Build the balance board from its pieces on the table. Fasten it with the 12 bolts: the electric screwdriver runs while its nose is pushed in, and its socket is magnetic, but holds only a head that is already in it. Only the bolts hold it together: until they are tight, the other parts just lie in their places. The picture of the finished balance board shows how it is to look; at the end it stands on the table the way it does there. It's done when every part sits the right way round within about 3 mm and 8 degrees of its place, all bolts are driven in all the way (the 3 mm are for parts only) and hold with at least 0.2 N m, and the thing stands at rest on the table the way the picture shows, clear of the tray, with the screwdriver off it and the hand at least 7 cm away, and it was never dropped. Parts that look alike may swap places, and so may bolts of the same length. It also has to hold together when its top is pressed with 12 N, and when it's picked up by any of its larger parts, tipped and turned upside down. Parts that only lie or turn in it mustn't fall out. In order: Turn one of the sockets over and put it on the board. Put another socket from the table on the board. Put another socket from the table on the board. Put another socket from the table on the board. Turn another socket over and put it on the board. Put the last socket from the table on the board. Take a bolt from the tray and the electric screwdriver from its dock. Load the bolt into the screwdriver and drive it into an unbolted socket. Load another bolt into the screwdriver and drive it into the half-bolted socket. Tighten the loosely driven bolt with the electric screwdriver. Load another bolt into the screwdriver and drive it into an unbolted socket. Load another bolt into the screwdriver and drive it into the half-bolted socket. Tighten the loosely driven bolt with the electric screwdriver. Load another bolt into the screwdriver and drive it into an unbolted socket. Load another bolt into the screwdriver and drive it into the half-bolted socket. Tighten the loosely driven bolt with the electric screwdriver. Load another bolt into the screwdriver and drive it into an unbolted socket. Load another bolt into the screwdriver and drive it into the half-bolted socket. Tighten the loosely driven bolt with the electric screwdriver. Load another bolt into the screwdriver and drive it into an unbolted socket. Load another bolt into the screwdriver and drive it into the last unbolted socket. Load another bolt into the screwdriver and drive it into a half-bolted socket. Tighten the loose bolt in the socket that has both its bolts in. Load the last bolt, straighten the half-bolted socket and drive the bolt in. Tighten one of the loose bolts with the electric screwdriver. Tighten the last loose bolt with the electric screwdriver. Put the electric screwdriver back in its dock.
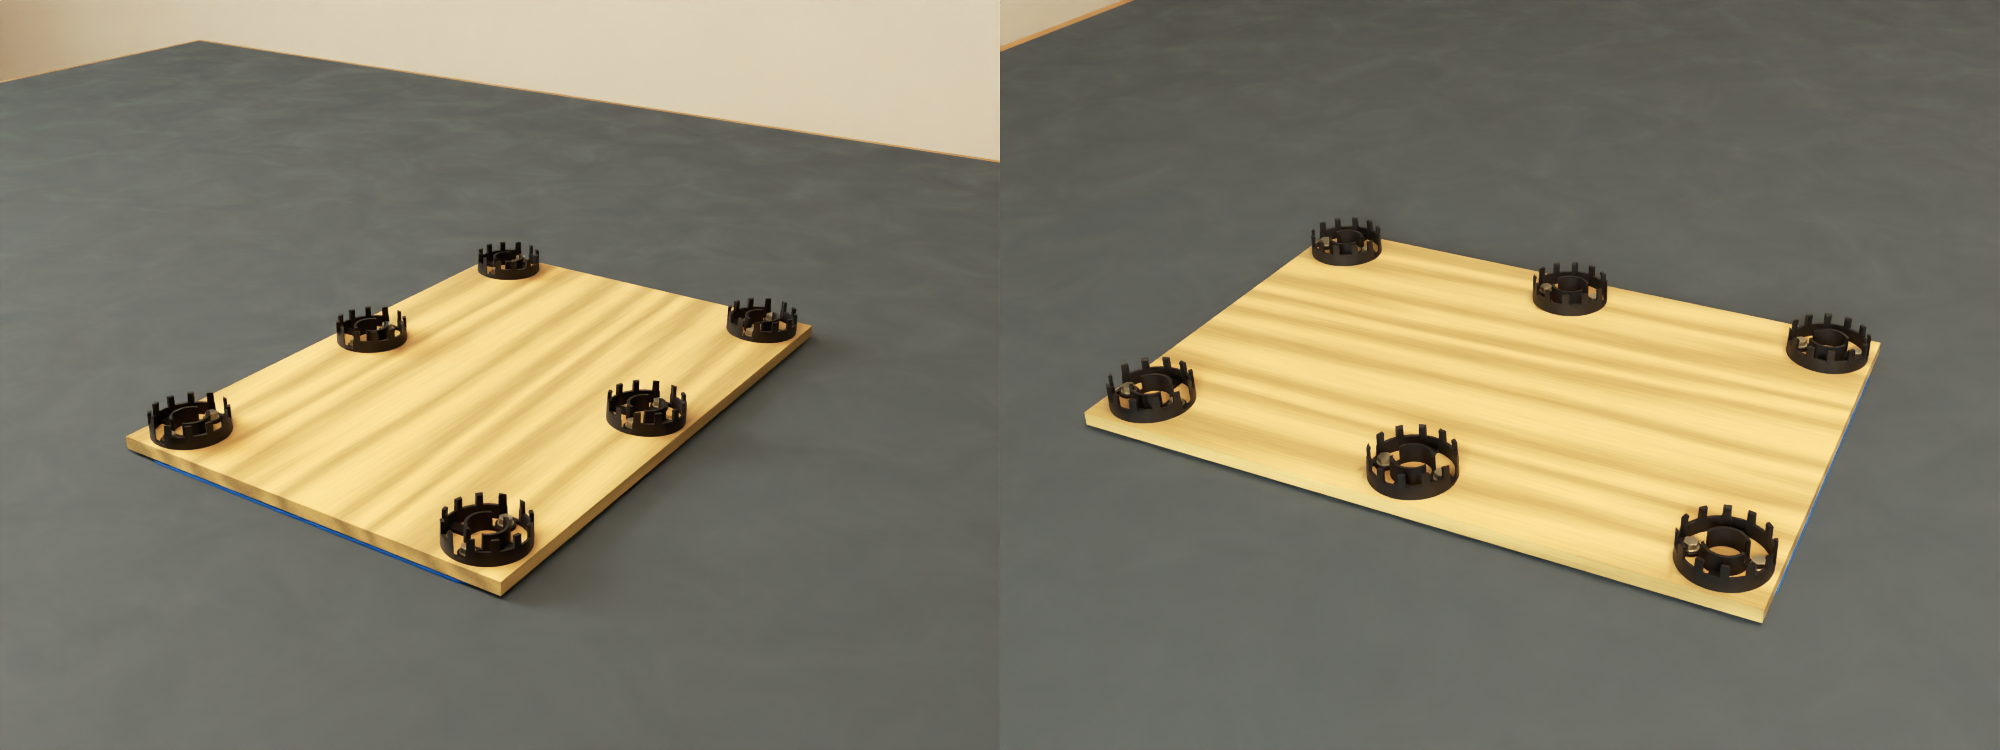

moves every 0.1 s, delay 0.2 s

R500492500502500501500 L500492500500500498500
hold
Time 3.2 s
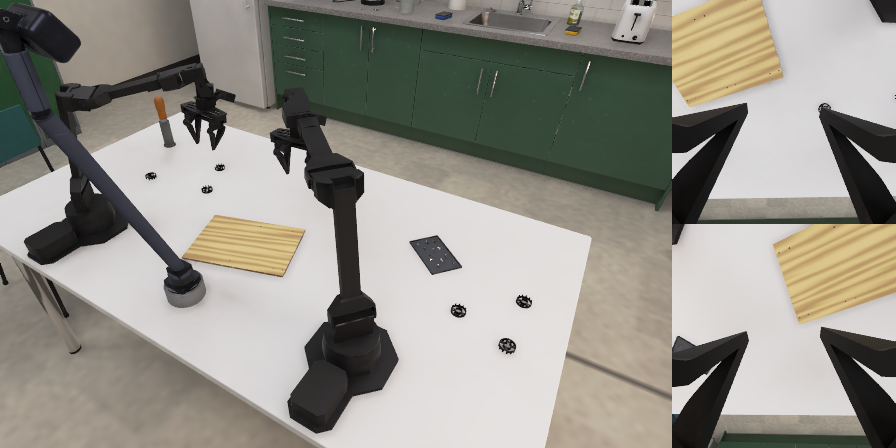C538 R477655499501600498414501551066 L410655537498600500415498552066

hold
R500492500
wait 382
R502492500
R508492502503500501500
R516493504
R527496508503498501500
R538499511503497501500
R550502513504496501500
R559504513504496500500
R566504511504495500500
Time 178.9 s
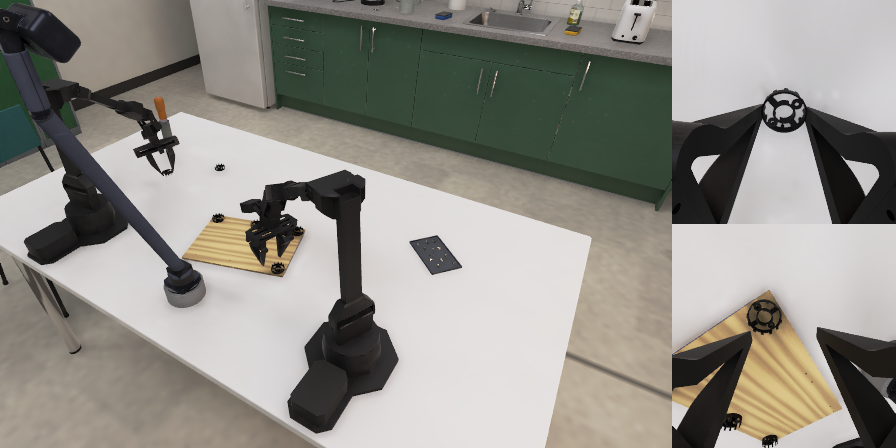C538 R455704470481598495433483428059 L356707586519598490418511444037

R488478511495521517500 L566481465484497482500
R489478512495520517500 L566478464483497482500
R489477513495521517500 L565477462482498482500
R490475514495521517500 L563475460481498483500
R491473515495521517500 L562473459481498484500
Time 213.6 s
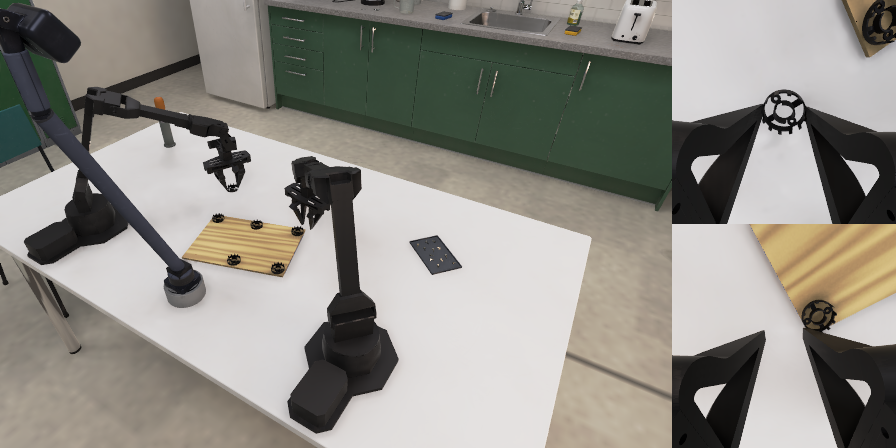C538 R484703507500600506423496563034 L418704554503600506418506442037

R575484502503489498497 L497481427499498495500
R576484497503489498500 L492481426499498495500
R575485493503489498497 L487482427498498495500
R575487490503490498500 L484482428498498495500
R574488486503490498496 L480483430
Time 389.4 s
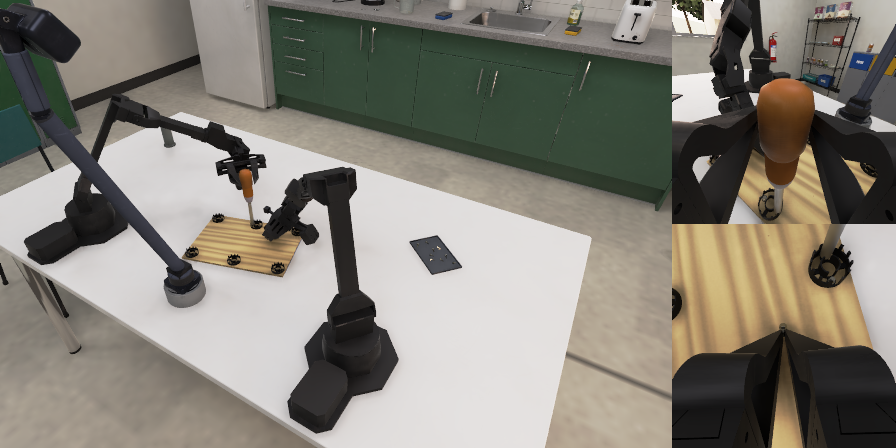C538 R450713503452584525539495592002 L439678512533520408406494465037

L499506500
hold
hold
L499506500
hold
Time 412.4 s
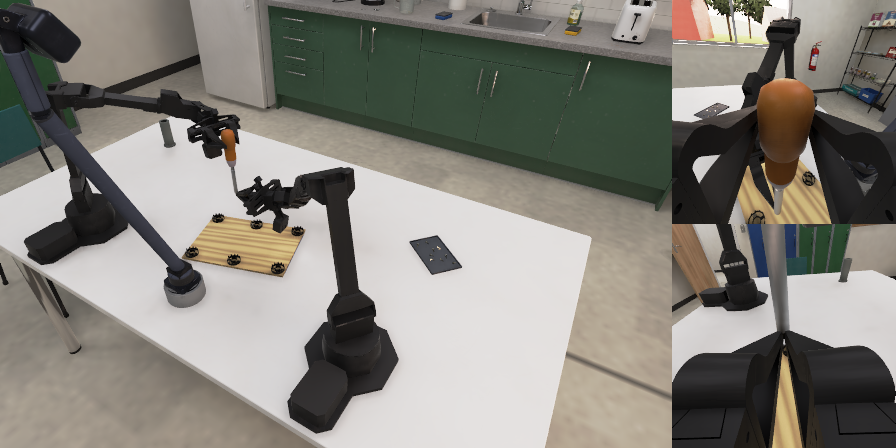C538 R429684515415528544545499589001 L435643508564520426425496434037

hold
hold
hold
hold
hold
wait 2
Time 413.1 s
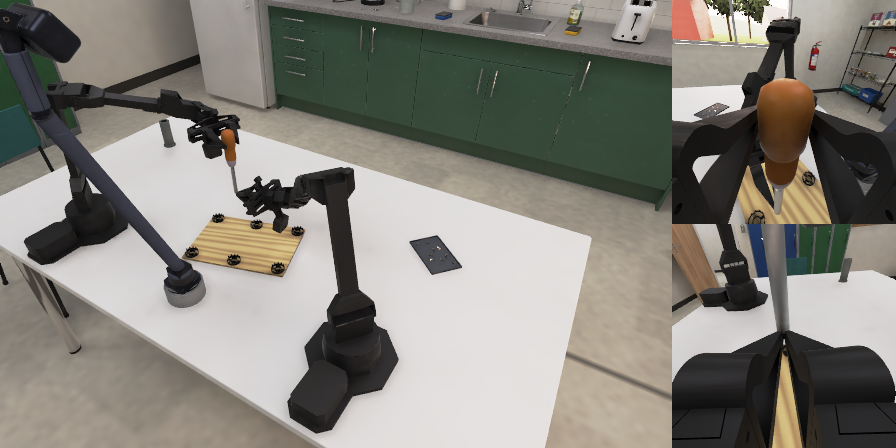C538 R429684515415528544545499589001 L435643508564520426425496434037

hold
hold
hold
hold
hold
hold
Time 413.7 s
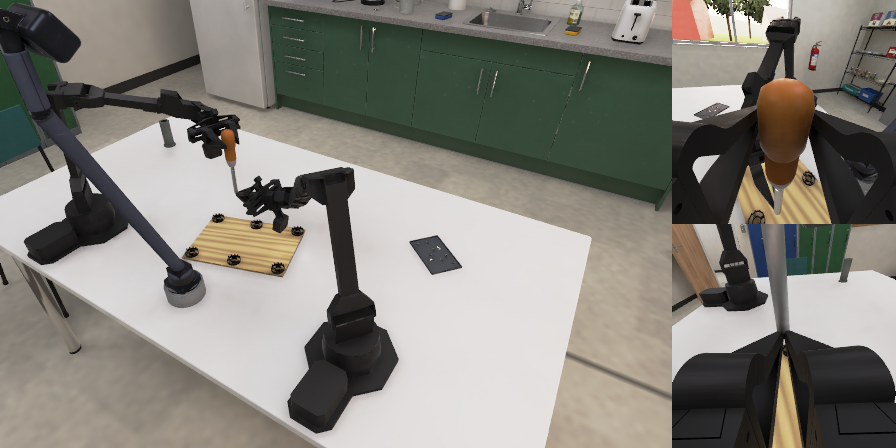C538 R429684515415528544545499589001 L435643508564520426425496434037

hold
hold
hold
hold
hold
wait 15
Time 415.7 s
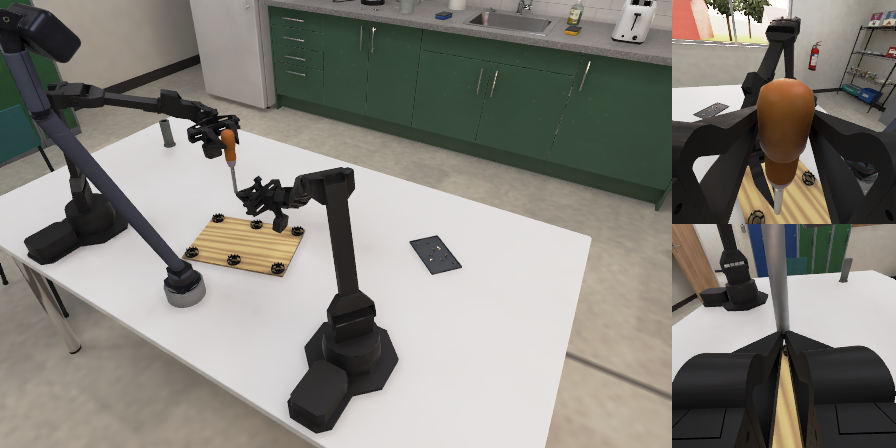C538 R428684515414528543545499589001 L435643508564521426425496434037

R498486502502500502515
hold
hold
hold
hold
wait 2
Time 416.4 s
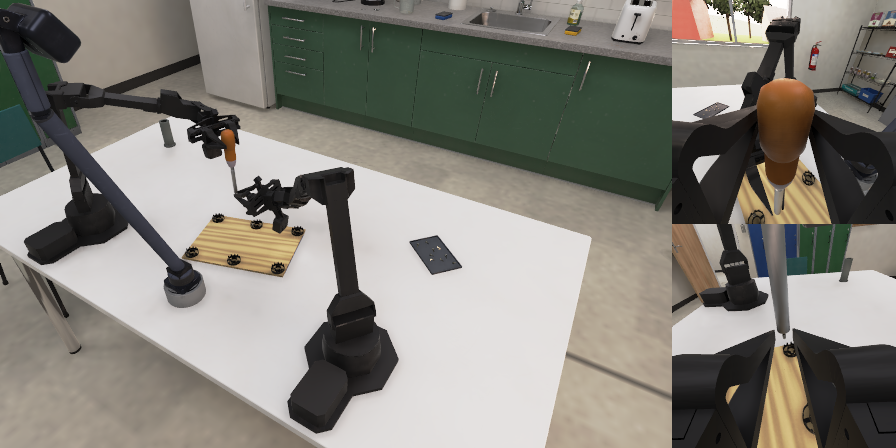C538 R428684515414528543545499589016 L435643508564521426425496434037

R502485501503500502500
R508483500504500502500
R515484497504500501500
R524485496
R533485497504500499500 L495485500500500496500
R540488498503498498500 L493487504
R549493504501497495500 L488493510501500496500
R557498512499496492503 L483499517501500496500
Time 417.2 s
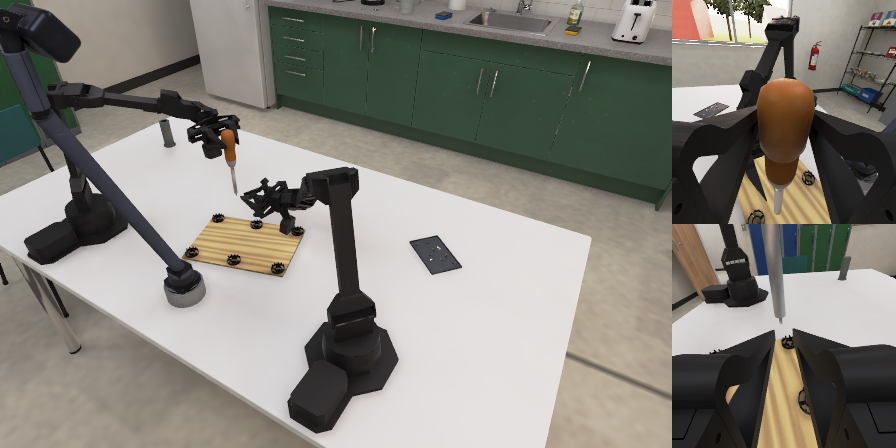C538 R436685513415530542544498590016 L434644508564521426425496434037

R563502517497496489500 L476506524502500497500
R567502521497496486495 L469511528502501497500
R568506520496497484500 L462516529501501497500
R569510517495498482500 L457519529500501497500
R571510514494500482500 L455520525499501497500
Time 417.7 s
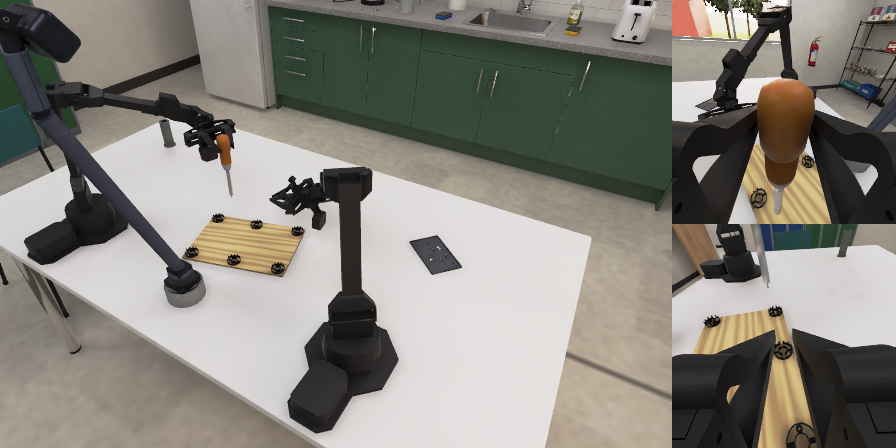C538 R457689516417543536540499592014 L428651515563523426424497435037

R573510511494501482500 L457519519499501497500
R575509508493503482500 L463519512498501497500
R577508505493504482500 L472520506498501497500
R577507503492505482503 L481518500498501497500
R576508502492506482497 L489516496498501498500
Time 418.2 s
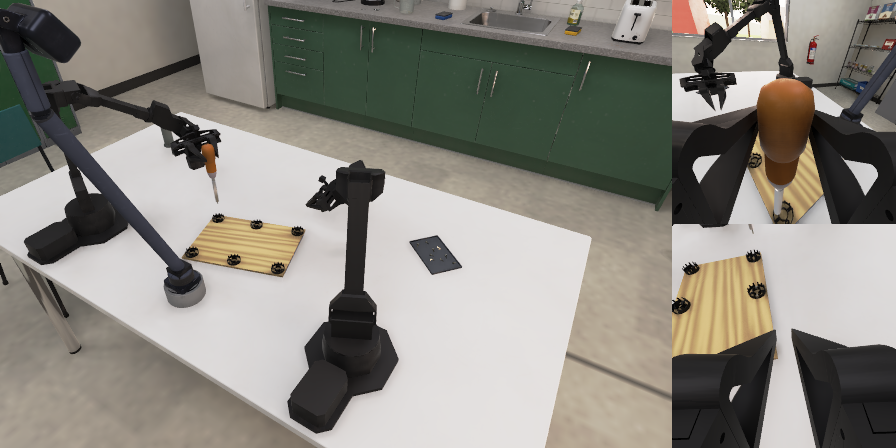C538 R485696519431566530540500592014 L412664524562522424423495436037

R576508501492507482500 L495512495
R575508500492508482500 L499506496
R576505497492509482500 L501501497
R576501494492510482500
R577499491492510482500
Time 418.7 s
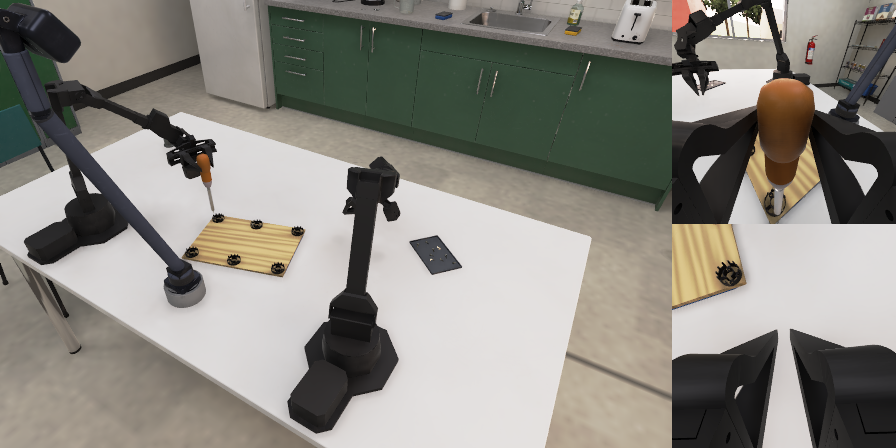C538 R516702517453585523549503587011 L408672523561521423423494437037

R577498488492510482500
R578497486492511482503
R579494484492512482500
R579492483493512482500 L501494499500500498500
R578489481493513482495
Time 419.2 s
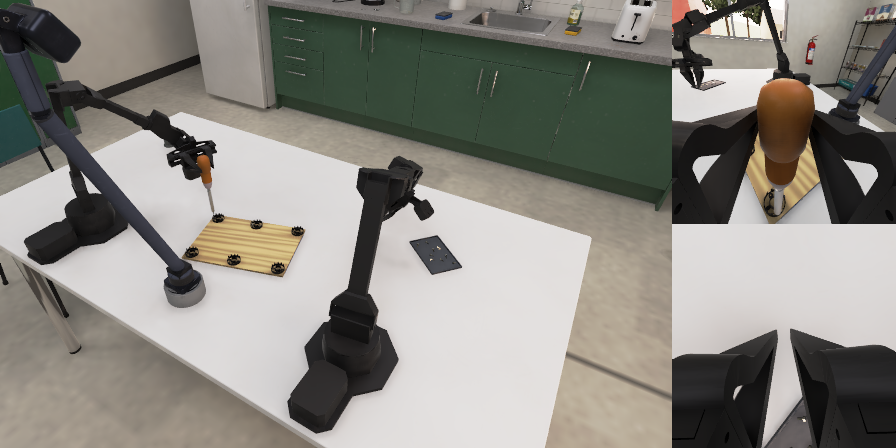C538 R545704511477596515561502579014 L408672523561521423423494437037

R572491481494512483500
R564493482494511485500
R550501483495509488500
R537509485496507491500
R524515490498505494500
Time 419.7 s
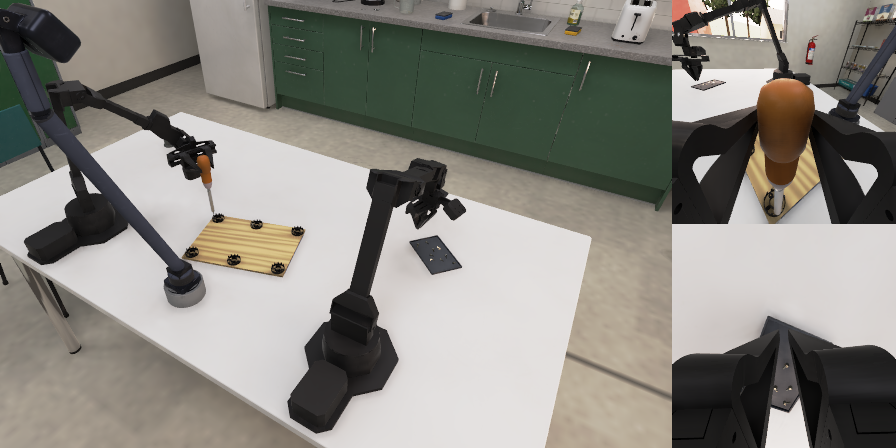C538 R568704503497600507571497570008 L408672523561521423423494437037

R514518494499503496500
R507516496
R504511498
R503505499
R503501500
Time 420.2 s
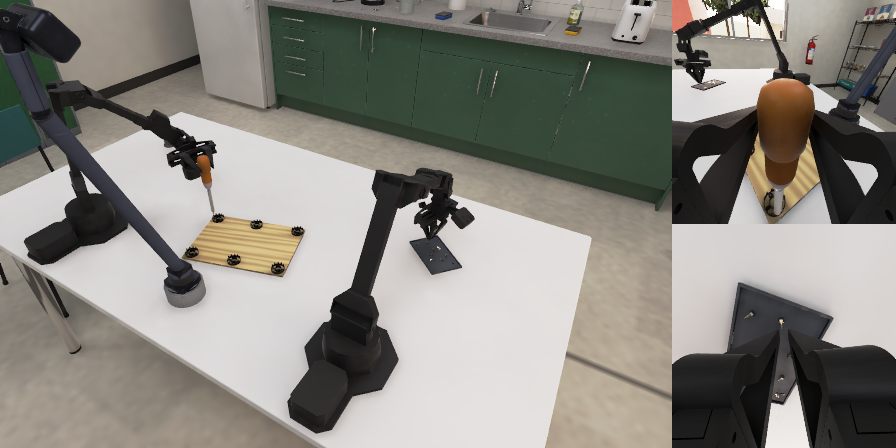C538 R575711500504600503574495567008 L408672523561521423423494437037

hold
R503497500
hold
hold
hold
hold
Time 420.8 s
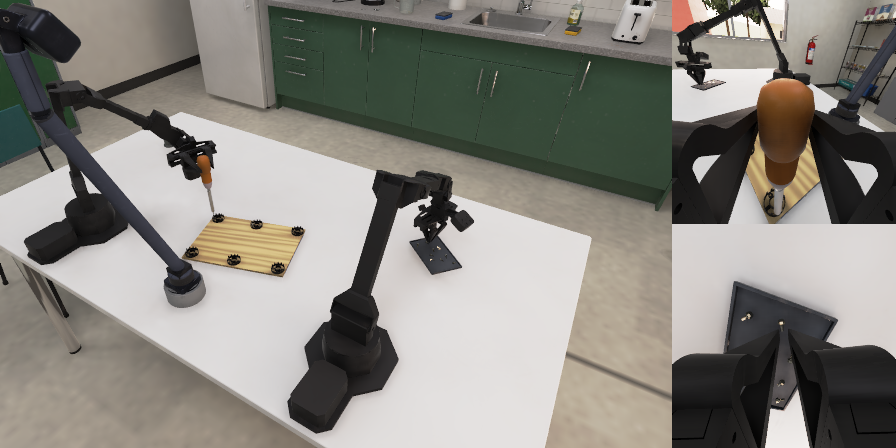C538 R575713499504600503574495567008 L408672523561521423423494437037

hold
hold
L502494499
hold
hold
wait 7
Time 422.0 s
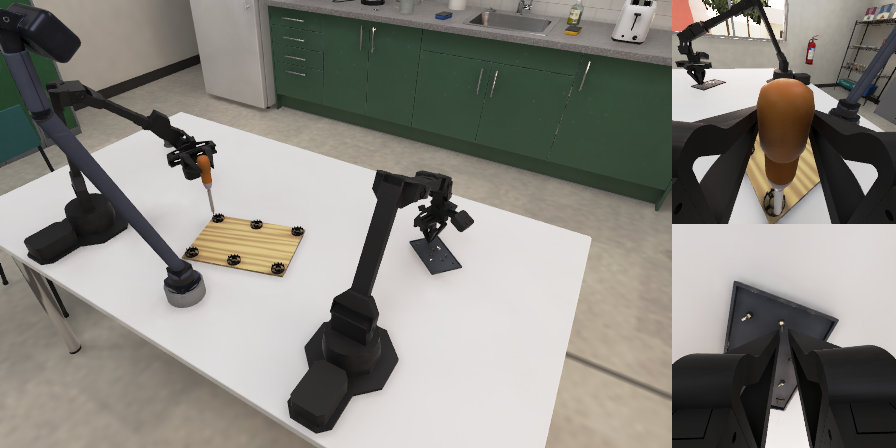C538 R575713499504600503574496567008 L408672523561521423423494437037

hold
hold
hold
hold
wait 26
L502495498
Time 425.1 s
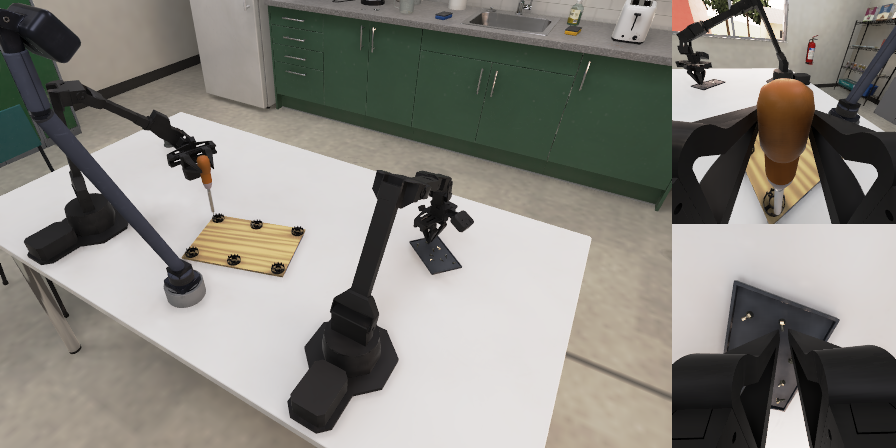C538 R575713499504600502574496567008 L408672523561521423423494437037

L502497497
L502499495
L502500493
R501498502 L502501493
R499501503 L503502493
R498503503 L503501495
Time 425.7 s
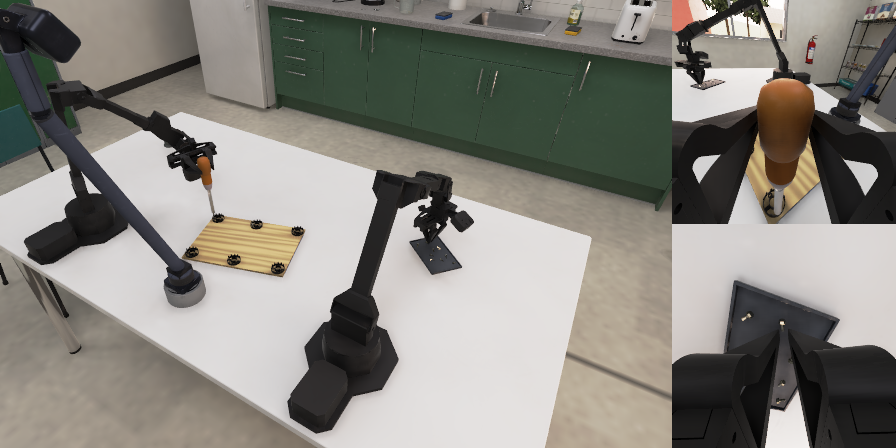C538 R575713499504600502574496567008 L408673522561521423423494437037

R498502503 L503500497
R498501502
L502498499
R499499502
hold
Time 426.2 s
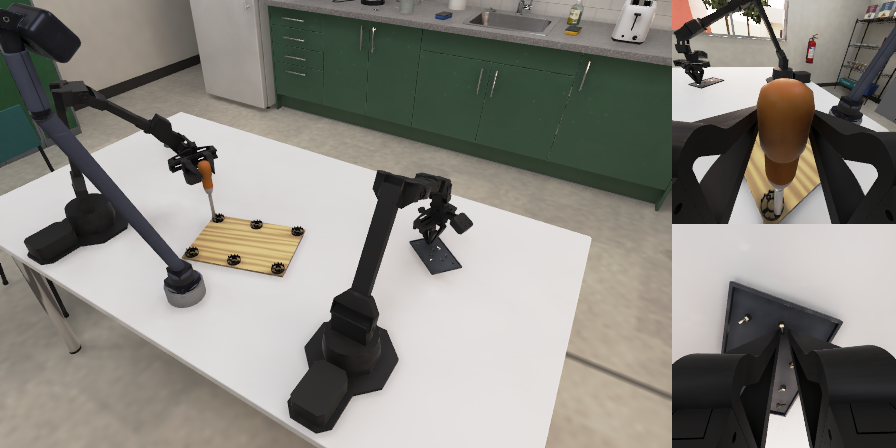C538 R575715499504600503575495566008 L409676520561521423423494437037

hold
hold
hold
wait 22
R499497502501500499492
L503493499
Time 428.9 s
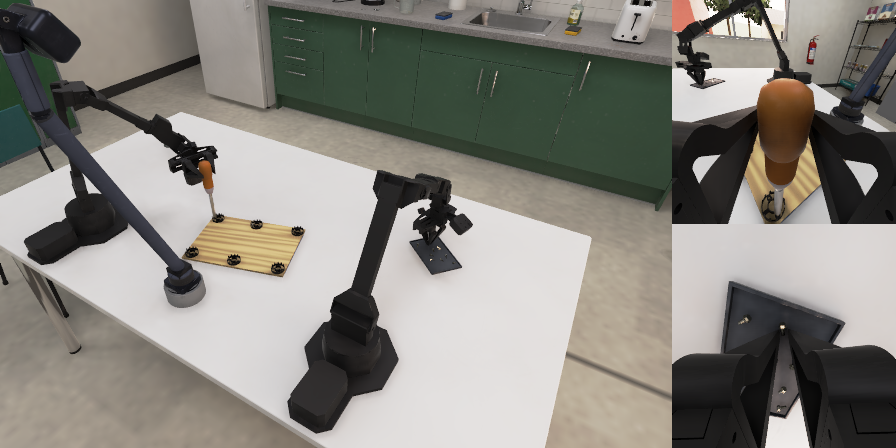C538 R575716499504600503575495566008 L409676521561520424423494437037

R499497502 L505489501
L505487503
L503486505
L502486505
hold
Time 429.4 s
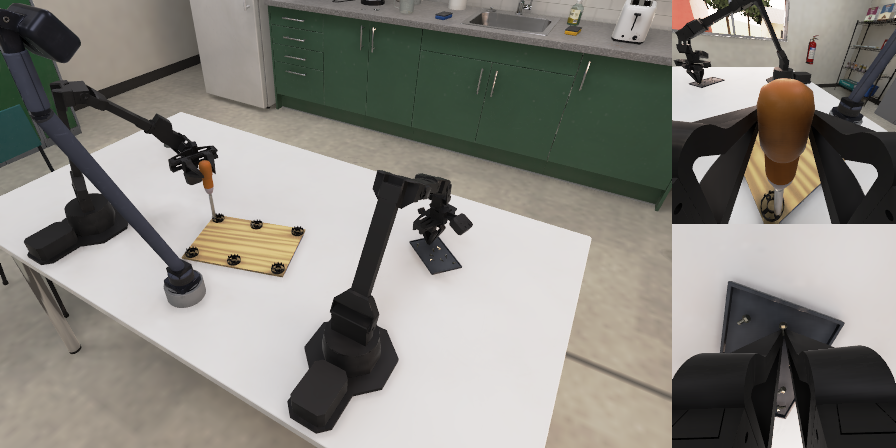C538 R575716499504600503575495566002 L409675521561521423423493437037

L502489504
L501491502
L501493500
L500495500
L500496499
L500496500
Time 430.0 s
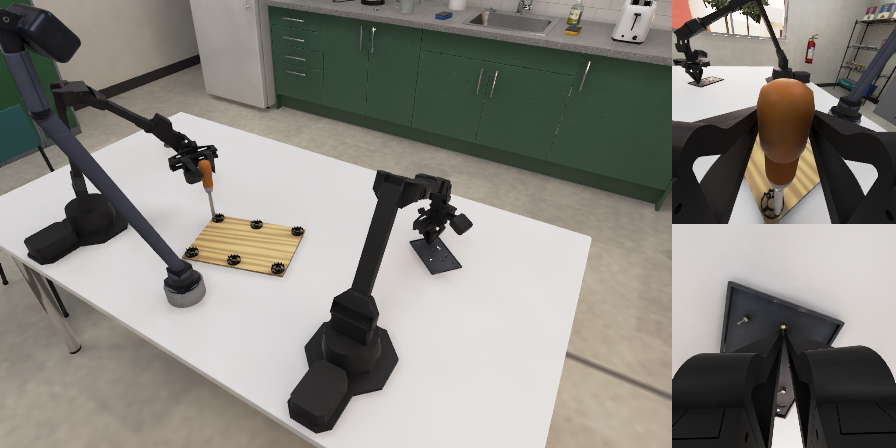C538 R575716499504600503575495566002 L409675521560521423422494437037

L500496500
L501496500
L501496500
hold
hold
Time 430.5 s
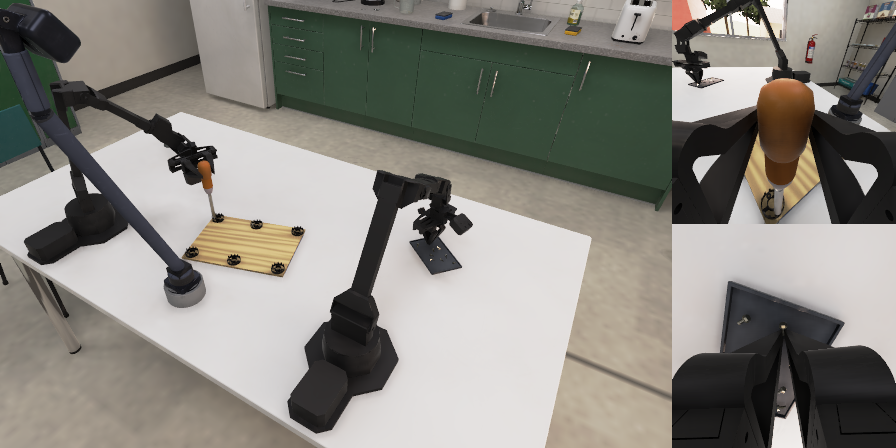C538 R575716499504600503575495566002 L408676521560521423422494437037

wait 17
L502495501
hold
L503496501
L503496501
L504496502
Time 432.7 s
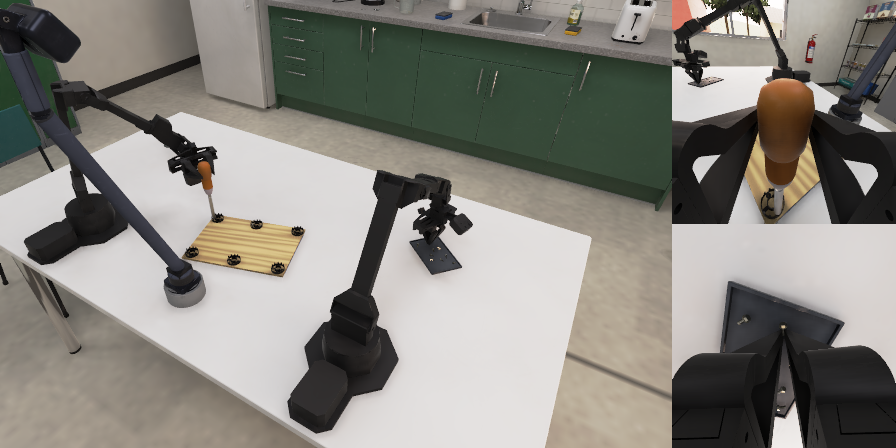C538 R575716499504600503575495566002 L408676521560521423422494437037

hold
L503495502
hold
L503496502
hold
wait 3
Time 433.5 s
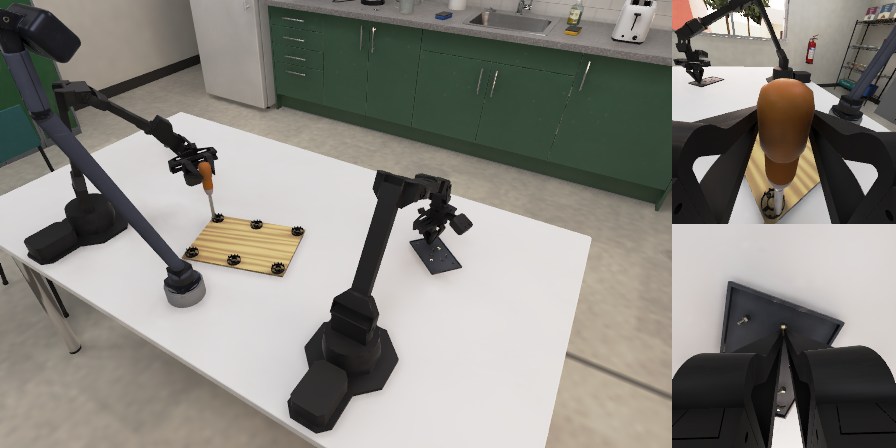C538 R575716499504600503575495566002 L408677521561521423422493437037

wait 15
R500489504502500499500 L502497500
R502478506504500498500 L501498500500500498500
R501469509505500498500 L500501499500500499500
R499462511 L499505499500500500500
R494455517506499497500 L498507498
R486453522507498498500 L498508498501500501500
R473457529509496499500
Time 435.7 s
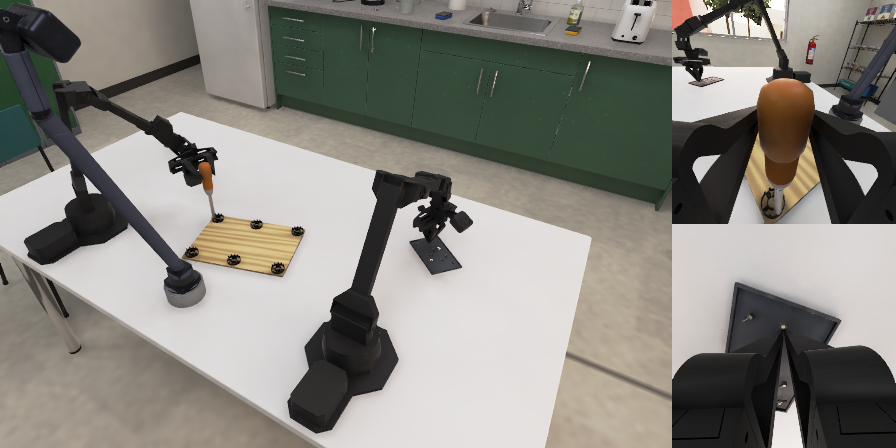C538 R575711500504600503575495566002 L408677521561520423423493437037

R461463536510495500500 L499507498
R450476540510494501500
R440489541509493502500 L498506498
R434495540509492503500 L498506498
R431497537509492504500
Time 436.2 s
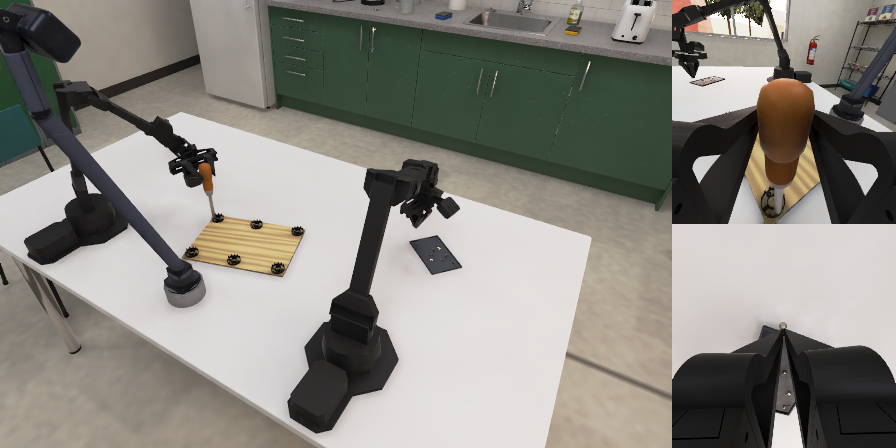C538 R562706508501600508572493569002 L408678521561520423423493437037

R430498533508492505500 L499500499501501500500
R430497530508493505500 L501493500502501498500
R428496528508493505500 L502490500502501497500
R426494525508493506500 L503488501
R424493521507493506500
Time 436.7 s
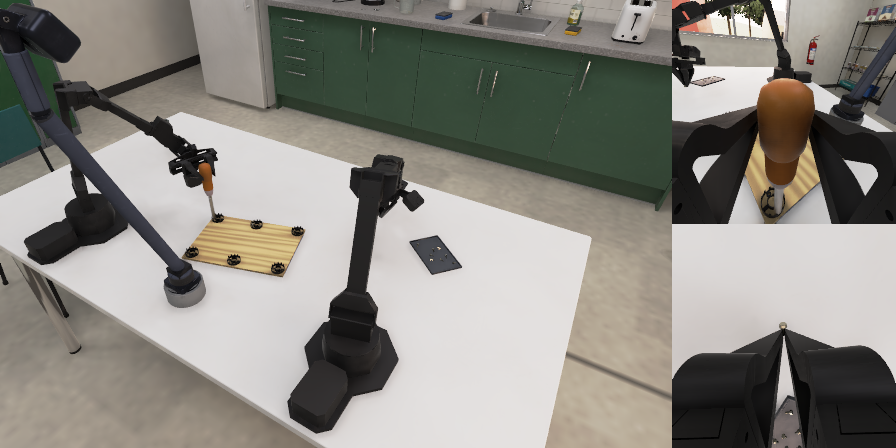C538 R536706522494598518564490576002 L408678521561520423423493437037

R423493517506493506500
R424492512506493507500 L503490501502500496500
R425492508506493507500
R426491504506494507500
R426489502506494507500
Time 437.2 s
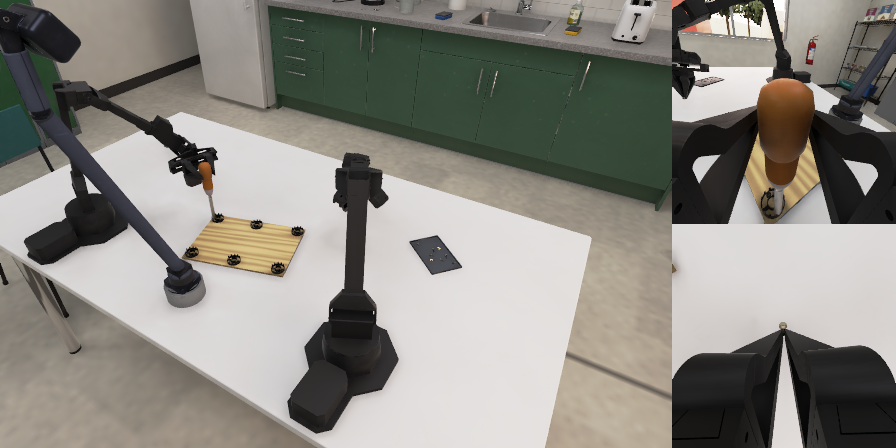C538 R508705529485596524557489581002 L408677521561520423423493437037

R425488500506494508500
R424487499506494508500
R424487495505494509500
R424487490505494509500
R425488486504494509500
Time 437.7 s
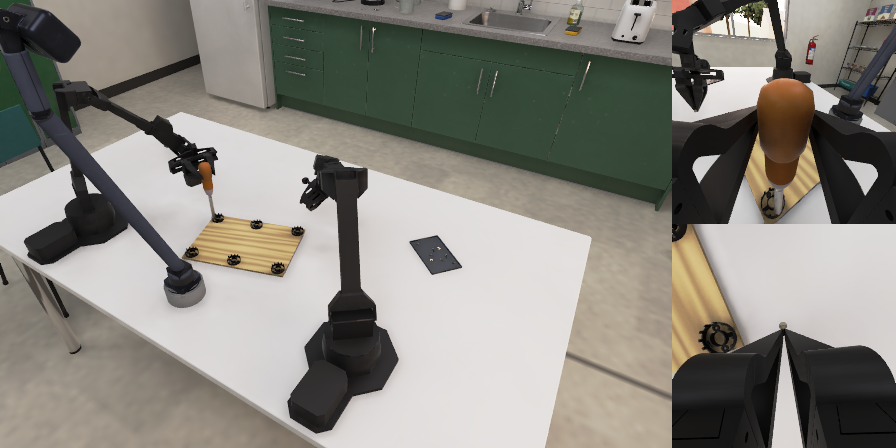C538 R480705529474593527552490585002 L408677521561520423422493437037

R427488483504494508500
R427487481503494509500
R427486479503495509500
R428486477503495509500
R430486475503495509500
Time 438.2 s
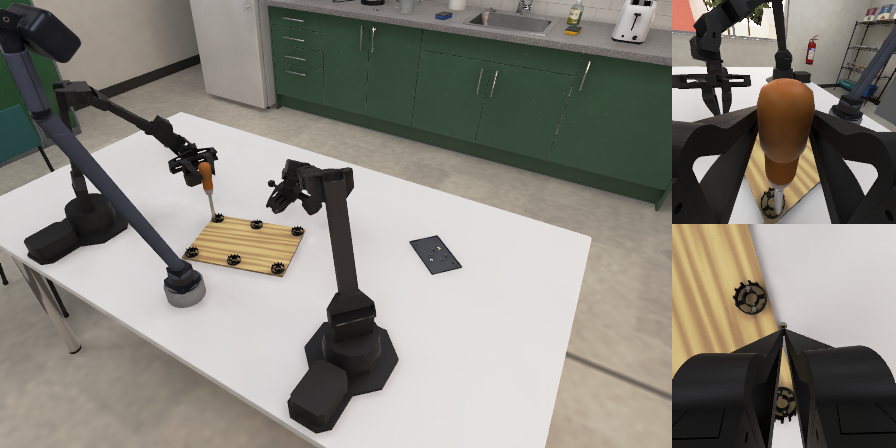C538 R452704523462588527545492589002 L408677521561520423422493437037

R434490476503495509500
R439496480502496508500
R449505487
R458511495501499504500
R467511503502499504500
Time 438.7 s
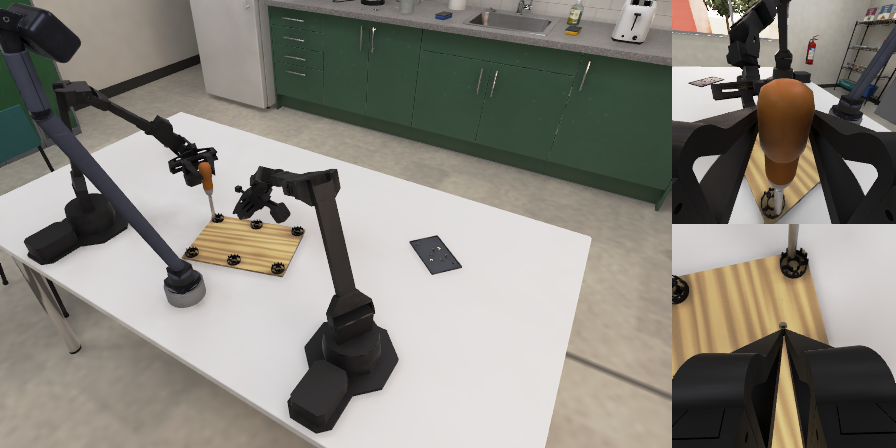C538 R425704513452584525539495592002 L408677521561520423422493437037

R475510508503499503500
R483506508
R487501507
R491498503
R493497501502499501500
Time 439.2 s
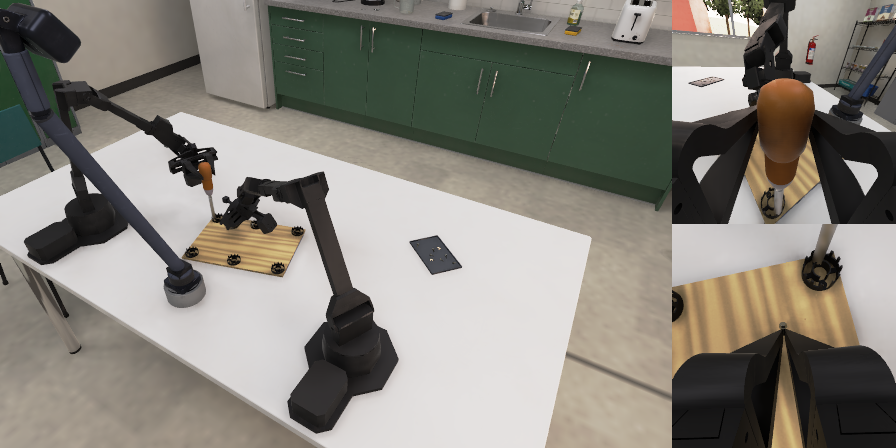C538 R417712513450583525539496592002 L408677521561520423422493437037

R495497499
R496498498500499500500
R497498498
hold
hold
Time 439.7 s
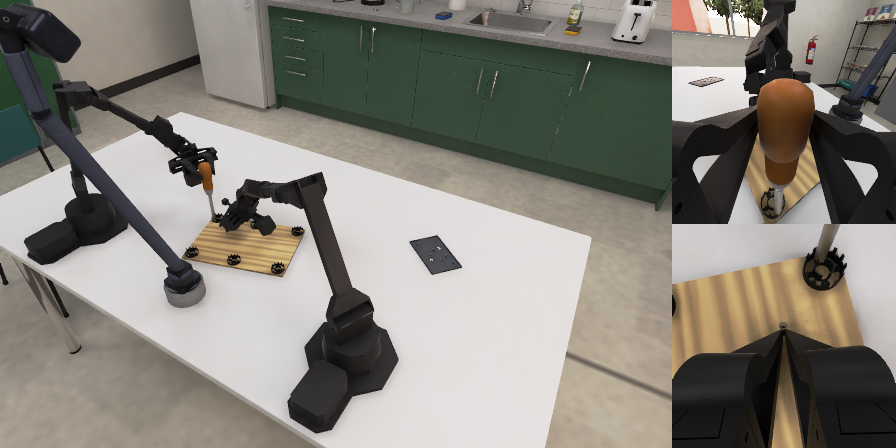C538 R417713513450583525539496592002 L408677521561520423422493437037

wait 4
L504489501
L504486501
L505482501
L504478501
L504473501
L503467501
L503468501501499494500
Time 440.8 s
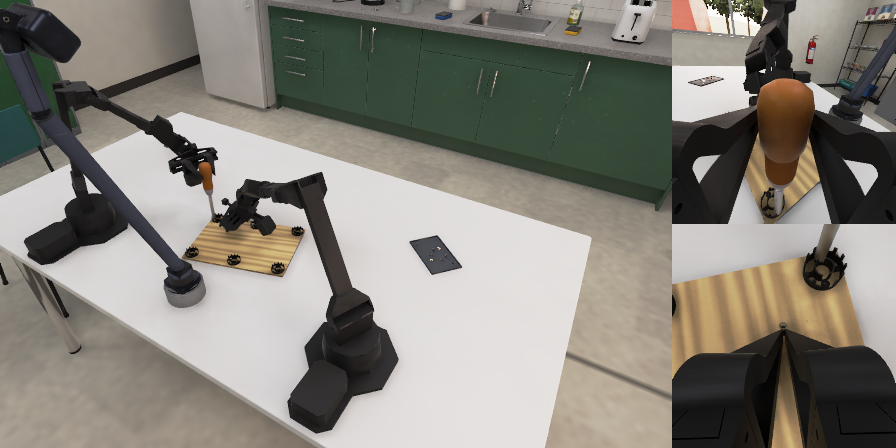C538 R417713513450583525539496592002 L409677521560521423423493437037

L503470501
L503475501
hold
L504481501501500495500
hold
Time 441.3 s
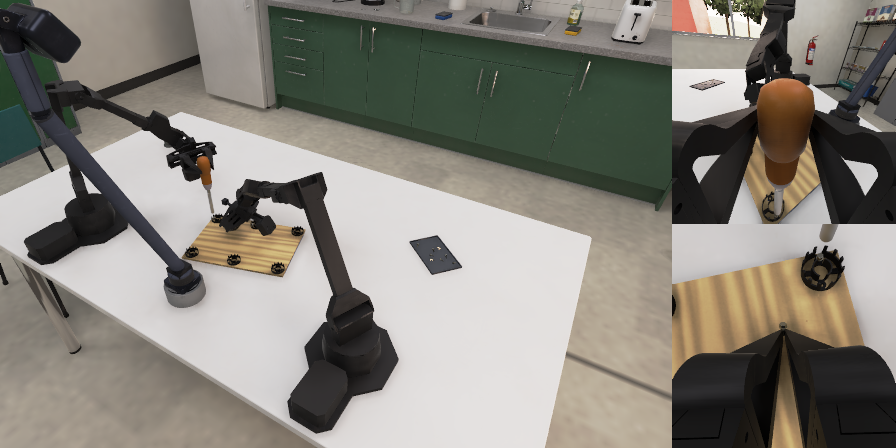C538 R417713513450583525539496592002 L409672521561521424423494437037

hold
hold
hold
hold
hold
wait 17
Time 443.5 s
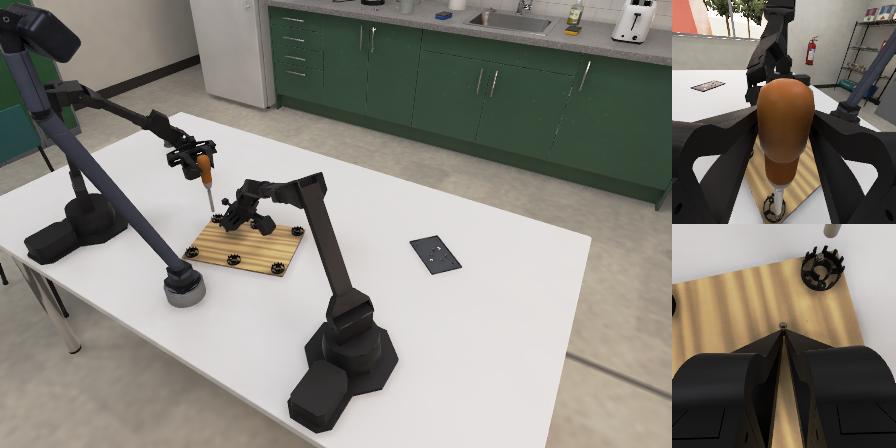C538 R417713513450583525539496592002 L409671521561521424423494437037

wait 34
R498493500501499501500 L503483500
R499482502502500502500 L503480499501501495500
R501473503503500503500 L507475498500502495500
R503466501503500504500 L514468497500504495500
R505460498502498506500 L522461495499506495500
R508457493501497509500 L529452491498510495500
